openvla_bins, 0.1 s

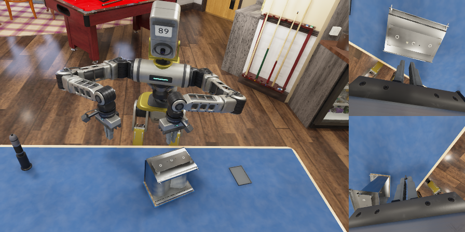R -276 84 1011, -10 77 63, -74 -48 47, 6. L -15 105 1027, -12 77 63, -87 23 -44, 13. Base. Camera 1759, 11 -77 -63

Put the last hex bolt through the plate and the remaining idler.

132 130 127 129 125 126 0 132 128 129 128 126 127 31 139 128 123
